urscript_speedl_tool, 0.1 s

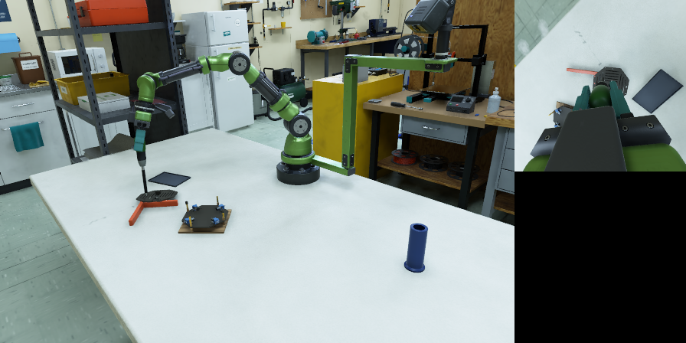R -434 384 1210, -26 94 -23, -28 15 95, 36. Camera 590, -2 38 92, 100 6 0

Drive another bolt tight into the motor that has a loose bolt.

speedl(in_tool([0.000, 0.000, 0.000, 0.00, 0.00, 0.00]), a=5)
rq_move(255)
